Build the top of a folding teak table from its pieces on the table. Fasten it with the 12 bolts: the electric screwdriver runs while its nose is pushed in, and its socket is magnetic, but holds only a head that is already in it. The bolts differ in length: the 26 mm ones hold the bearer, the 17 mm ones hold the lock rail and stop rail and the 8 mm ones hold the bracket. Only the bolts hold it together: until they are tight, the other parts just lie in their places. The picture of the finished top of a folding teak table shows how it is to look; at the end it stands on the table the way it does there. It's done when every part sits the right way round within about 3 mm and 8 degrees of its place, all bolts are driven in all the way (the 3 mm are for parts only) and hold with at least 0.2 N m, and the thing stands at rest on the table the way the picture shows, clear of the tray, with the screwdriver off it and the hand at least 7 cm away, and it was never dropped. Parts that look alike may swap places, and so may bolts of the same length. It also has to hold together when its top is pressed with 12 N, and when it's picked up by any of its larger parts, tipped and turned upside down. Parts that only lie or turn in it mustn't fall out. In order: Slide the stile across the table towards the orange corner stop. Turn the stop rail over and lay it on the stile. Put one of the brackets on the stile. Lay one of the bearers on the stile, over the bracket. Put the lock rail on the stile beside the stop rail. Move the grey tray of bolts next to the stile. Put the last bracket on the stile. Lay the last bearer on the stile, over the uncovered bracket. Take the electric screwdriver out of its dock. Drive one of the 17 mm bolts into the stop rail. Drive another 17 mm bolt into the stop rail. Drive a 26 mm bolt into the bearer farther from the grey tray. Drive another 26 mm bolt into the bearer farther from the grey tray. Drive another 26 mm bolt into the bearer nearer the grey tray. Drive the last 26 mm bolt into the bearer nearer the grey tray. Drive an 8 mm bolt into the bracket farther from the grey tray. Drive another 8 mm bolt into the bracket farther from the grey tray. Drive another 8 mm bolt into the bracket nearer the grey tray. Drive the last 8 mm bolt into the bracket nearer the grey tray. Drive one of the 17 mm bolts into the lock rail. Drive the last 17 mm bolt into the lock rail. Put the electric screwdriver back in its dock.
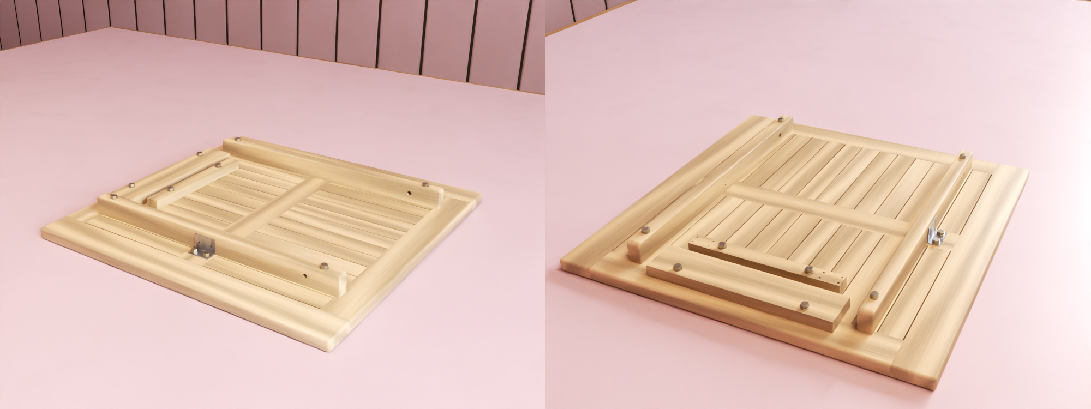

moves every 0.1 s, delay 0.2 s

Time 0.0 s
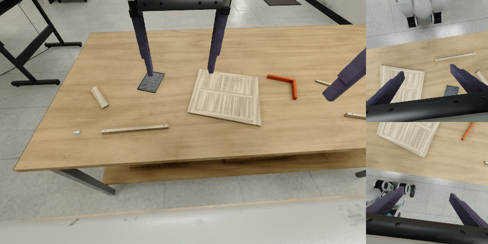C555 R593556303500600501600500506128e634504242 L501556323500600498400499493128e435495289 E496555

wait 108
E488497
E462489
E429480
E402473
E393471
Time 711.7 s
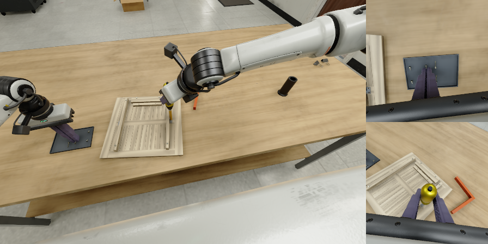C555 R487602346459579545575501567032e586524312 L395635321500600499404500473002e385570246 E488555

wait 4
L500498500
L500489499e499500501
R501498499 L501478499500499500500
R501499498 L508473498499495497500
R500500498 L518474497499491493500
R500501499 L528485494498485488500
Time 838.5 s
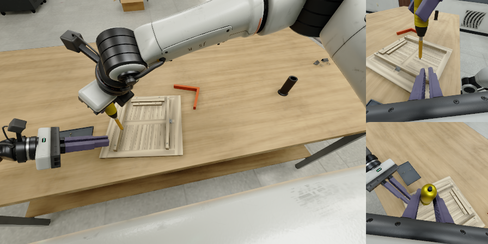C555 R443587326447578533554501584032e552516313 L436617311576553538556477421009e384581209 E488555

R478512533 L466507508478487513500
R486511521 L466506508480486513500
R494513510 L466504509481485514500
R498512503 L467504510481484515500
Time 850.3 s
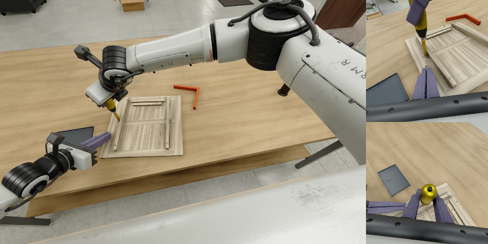C554 R432602343447578533554501584032e540530313 L429630324526557578595500469002e382578204 E488555

R500505501
hold
hold
hold
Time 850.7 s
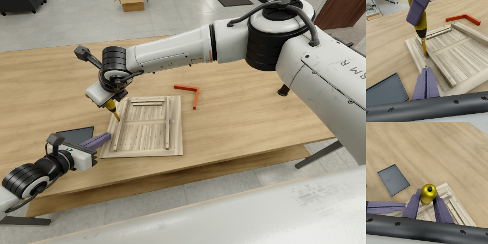C554 R432602343447578534555500584032e540530313 L429630324526556579595500469002e382578204 E488555

hold
R500504500
hold
hold
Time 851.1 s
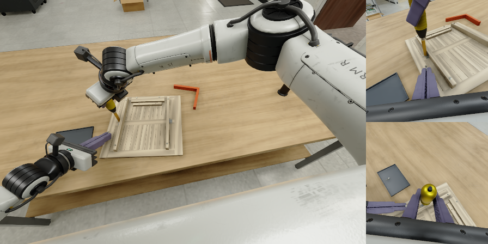C554 R432602343447578534554501584032e540530313 L429630324526556579595500469002e382578204 E488555

hold
hold
hold
hold
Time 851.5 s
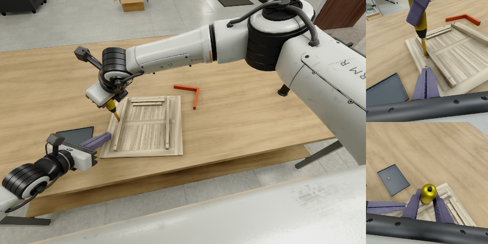C554 R432602343447578534555500584032e540530313 L429630324526556579595500469002e382578204 E488555

hold
hold
hold
hold
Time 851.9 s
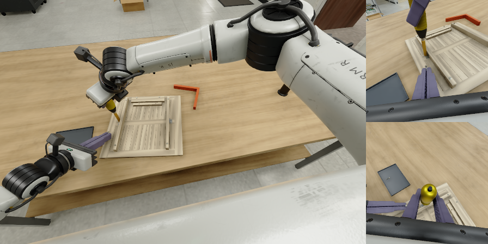C554 R432603343447578533553500585032e540530313 L429630324526556579595500469002e382578204 E488555

hold
hold
hold
hold
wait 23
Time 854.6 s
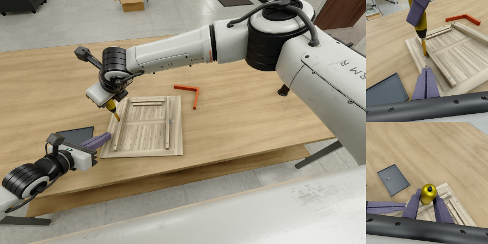C554 R432602343447578534555500584032e540530313 L429630324526556579595500469002e382578204 E488555

hold
hold
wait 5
R500501500
R500497501
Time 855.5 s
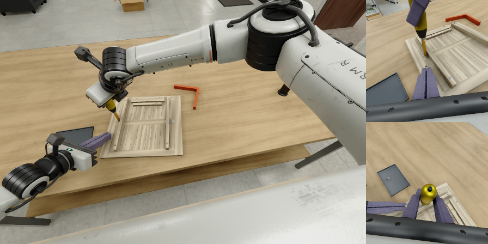C554 R432602343447578534555500584032e540530313 L429630324526556579595500469002e382578204 E488555

R501490501
R501481501 L499503500
R500467501 L499502500
R499460501 L499500499
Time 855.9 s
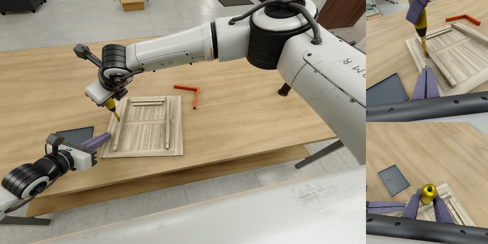C555 R432600343447578533555501584032e540530312 L429630324526556579595500469002e382578203 E488555

R500456500 L500492500500501500500
R501455498500501500500 L502481501500503500500
R506463495499506500500e502475495 L510479502500509499500
R513476493499511499500 L517486502500516497500
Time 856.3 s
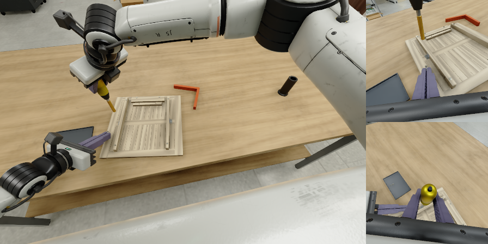C555 R432583343448578534555501584032e542521312 L429628324527557578595500468002e381577204 E488555

R518487491499514499500 L518490503500519495500
R520492491499515499500 L516493503500517496500
R521496491499516499500 L515495503501516496500
R521498491499516499500 L516495502501516496500e506510511
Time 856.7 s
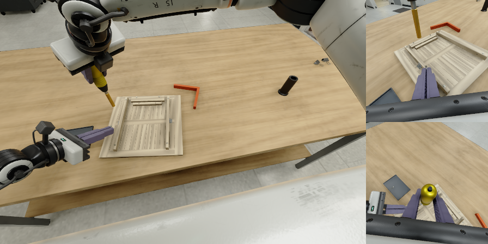C555 R438573340455579541568501573032e543511310 L435621325546555570585496448002e374566211 E488555

R526498490499520499500 L521492502502520495500
R532496488500524499500 L527491501503524493500
R535495487501527500500 L529488502505526491500
R535494487502527500500 L528488502506527491500
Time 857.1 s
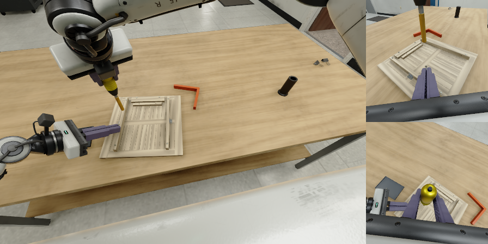C554 R449572336469580551586501551032e544505308 L444619326567550555567491426002e376569217 E488555

R529497488502522500500 L526488502506526490500
R521500491502517501500 L525489501506525489500
R512502495501510500500 L524490500507525489500
R504501498 L523490500507524488500
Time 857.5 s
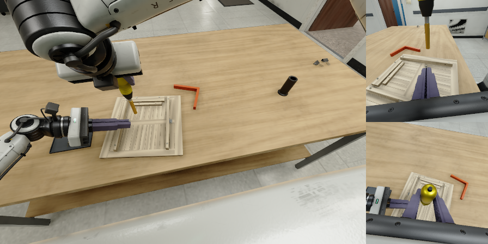C554 R462570331488578561598501518032e542498305 L456614327590534527532491406002e385579232 E488555

L519491500506520490500
R500500499 L514493500504515492500
L507496500502508496500
L503499500
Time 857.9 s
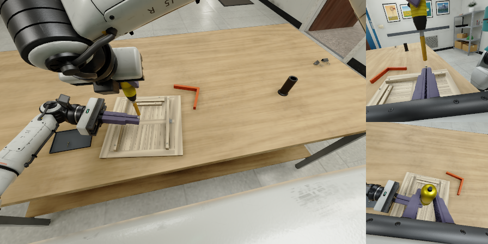C555 R464571330492578562599501512032e541498304 L465609327599516499499499400002e399582252 E488555

L500500499
hold
hold
hold
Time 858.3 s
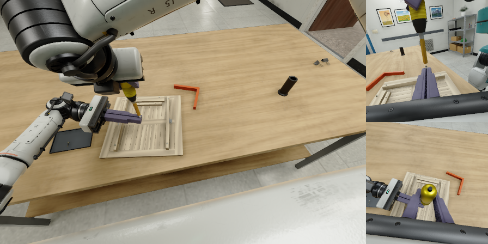C555 R464571330492578562599501512032e541498304 L466608327599514494494500400002e403581257 E488555

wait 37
R500501500
R501504500
R501505500
R501504500
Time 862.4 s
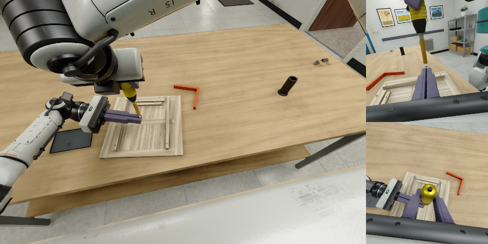C555 R464572330492578562599501512032e541498304 L466608327599514495495500400002e403581257 E488555

R499502499
R498501499
R499501499
R501501499
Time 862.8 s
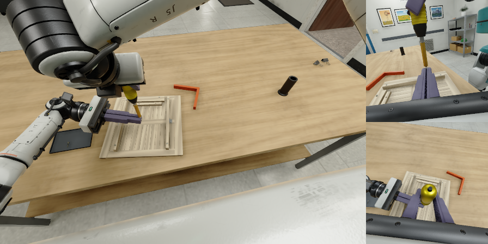C555 R464573330492578562599501512032e541499304 L466608327599514495495500400002e403581257 E488555

R502501499
R503501501
R501500502
R499500501
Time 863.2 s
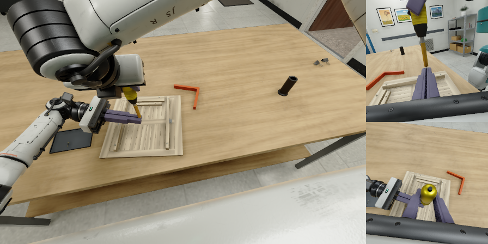C555 R464574330491578562599501512032e540499304 L466609327599514495495500400002e403581257 E488555

R498500500
R498501498
R499500499
R500500500
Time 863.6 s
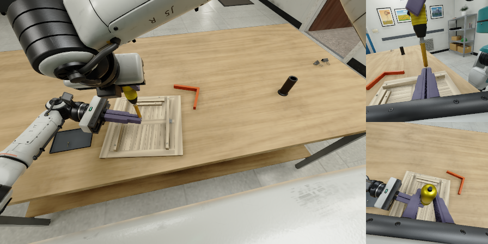C555 R464574330492578562599500512032e540499304 L466609327599514495495500400002e403581257 E488555

R500500501500492501500
R498500500500480501500
R498500500500474501500
R498500499500473500500
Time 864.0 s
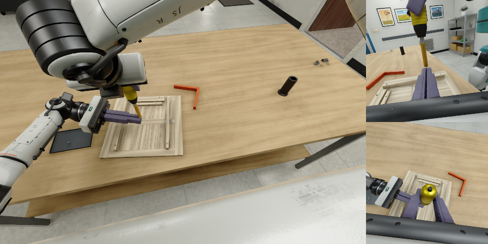C555 R464574330486578561598501521032e542499305 L466609327599514495495500400002e403581257 E488555

R497500499500473500500
R497500499500473500500
R498500499500473500500
R499499498500472500500e532509502
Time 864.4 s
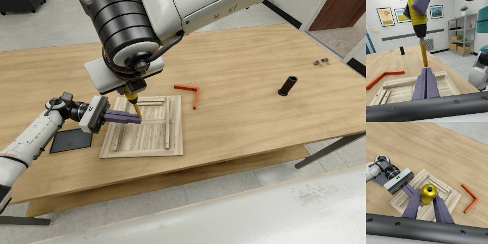C555 R463574329463578550581501559032e558501309 L466608327599514495495500400002e403581257 E488555

R499499498500472500500
R499499498500473500500
R499499499500490500500
R500499501501512500500
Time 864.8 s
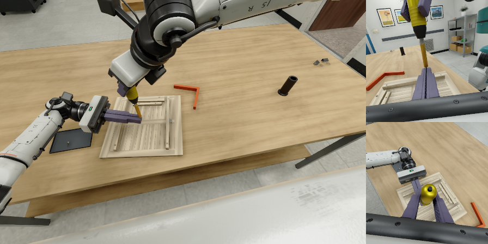C554 R463574328446578530550502587032e572506310 L466608327599514495495500400001e403581257 E488555

R501499501501524499500
R502499502501527500500
R502500502500519501500
R501499501500508500500
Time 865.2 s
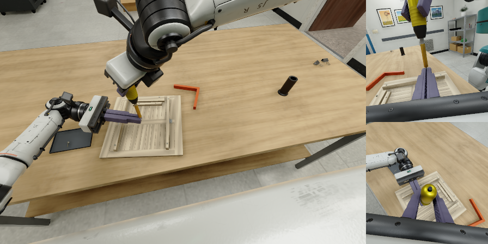C554 R463574329452578539564501577032e570504310 L466608327599514494494500400001e403581257 E488555

hold
hold
hold
L500500500
hold
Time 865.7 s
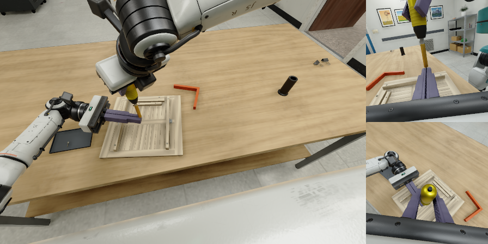C555 R463574329457578545573501568032e564502309 L466608327599514495495500400001e403581257 E488555

hold
hold
hold
hold
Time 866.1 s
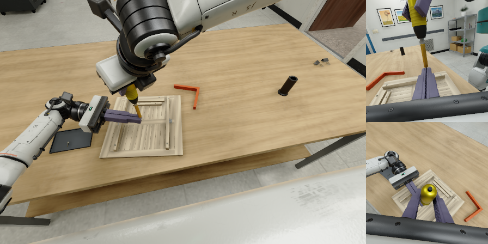C555 R463574329457578545573501568032e564502309 L466608327599514495495500400001e403581257 E488555

hold
hold
hold
hold
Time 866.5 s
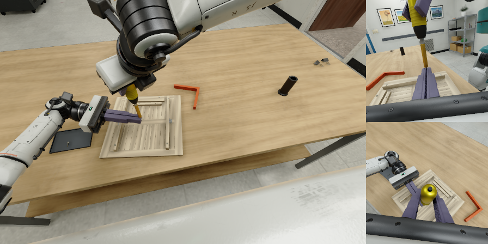C555 R463574329457578545573501568032e564502309 L466608327599514495495500400002e403581257 E488555

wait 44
L500500500500500500514
R500500500 L500500500500500500508
R500500499
R500500499
hold
hold
hold
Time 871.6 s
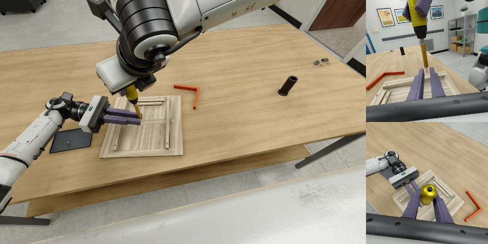C555 R463574329457578545573501568032e564502310 L466608327599514495495500400016e403581257 E488555

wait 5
L499500500
L497500499
R500499501 L490500499
L481500499498500501500
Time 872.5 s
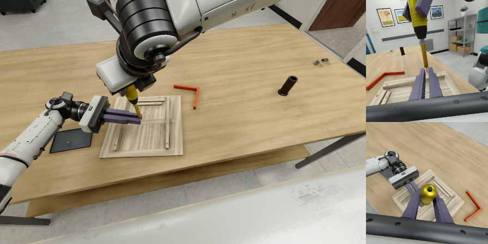C555 R463574329457578545573501568032e564502310 L466608327599514495495500400009e403581257 E488555

R497503508 L475501499494499505500
R491508520e492506503 L474504497488498511500
R487512532500501500500 L474506496483496516500
R487514541 L473508495481494518500
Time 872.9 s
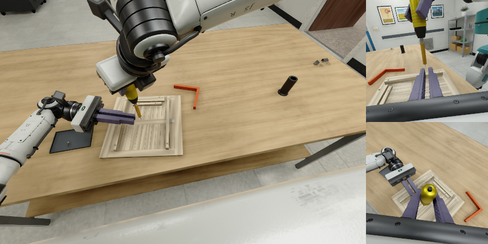C554 R462575331457578545573501568032e564503310 L459608327598517495495496400009e400579257 E488555

R487516545 L473509494481492518500
R485515546 L474508495482491518500
R484515544501501501500 L473508495482490518500
R485515542 L471507495482489519500
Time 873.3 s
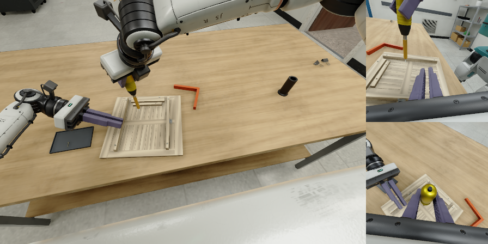C555 R456581347458579545574501568032e558510312 L447612325592540495509469405009e392573254 E488555

R489516533 L470507493483488519500
R493515520 L471508493484487518500
R496513508 L472508493485485518500
R498510502 L472506494486484518500
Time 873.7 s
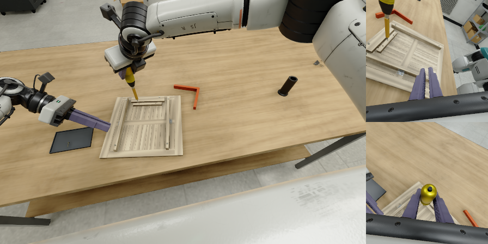C555 R450589365458578545574501567032e550519313 L434615322578563496535451420009e385565250 E488555

R500506501 L471505495488483518500
L470506495489483518500
L470506494489482518500
L469504493490481518500
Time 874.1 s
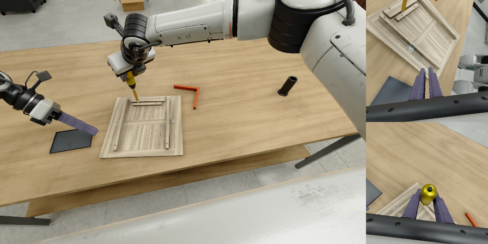C555 R449594367458578546574501567032e547523314 L422619319559581497565450443009e380559247 E488555

L469504493492480518500
L470504494494480518500
L470504494495480518500
L470504494496479518500
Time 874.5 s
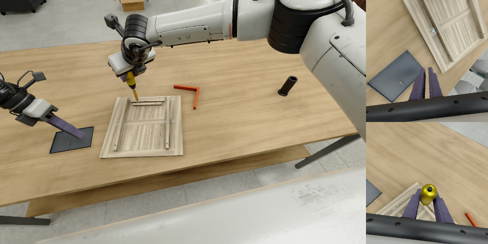C555 R449594367457578546574501567032e547523314 L408621316536593498589465472009e377555244 E488555

L472505494497480517500
L475507495499483514500
L482510496500488510500
L490516497500494505500
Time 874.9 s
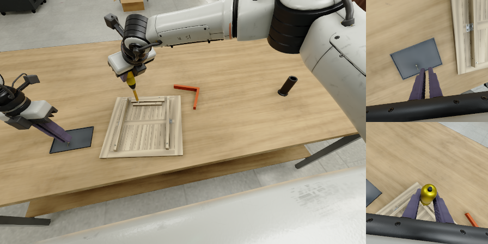C555 R449594367457578546574501567032e547523314 L395623314511599499599490503009e375552242 E488555

L496515499500498502500
L499510500
hold
hold
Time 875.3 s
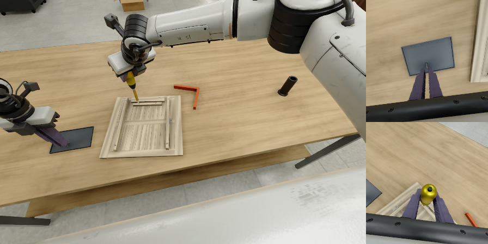C555 R449594367458578546574501567032e548523314 L390629313501600499599499515009e375553241 E488555

L501500500
hold
hold
hold
hold
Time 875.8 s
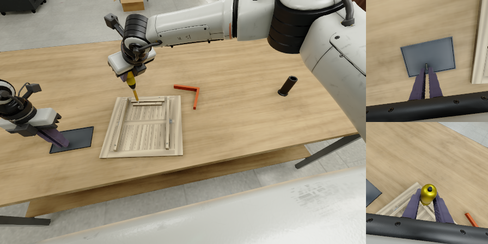C555 R449594367458578546574501567032e547523314 L390630313501600499599499514009e375554241 E488555

hold
hold
hold
hold
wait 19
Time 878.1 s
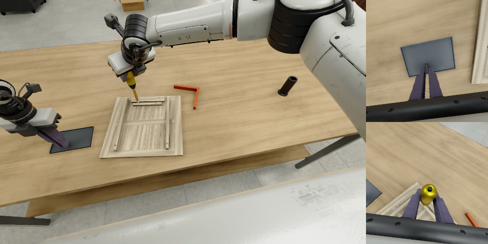C555 R449594367458578546574501567032e547523314 L390630313501600499599499514009e375554241 E488555

hold
hold
hold
hold
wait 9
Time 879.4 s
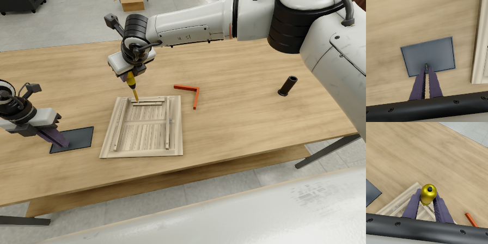C555 R449594367458578546574501567032e547523314 L390630313501600499599499514009e375554241 E488555

hold
hold
hold
hold
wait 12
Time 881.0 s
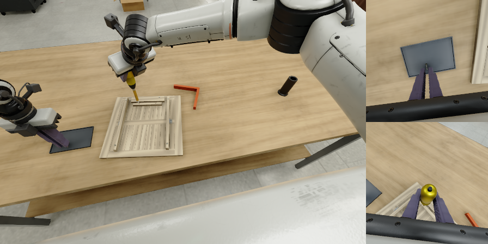C555 R449594367458578546574501567032e547523314 L390630313501600499599499514009e375554241 E488555

hold
hold
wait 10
L500502500
R501501500 L499508500
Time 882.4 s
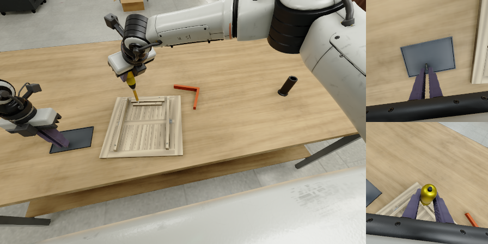C555 R449594367458578546574501567032e547523314 L390630313501600499599499514009e375554241 E488555

R501502500 L499513500
R501502500 L500512500
R501502500 L501507500
R501502500 L501503500
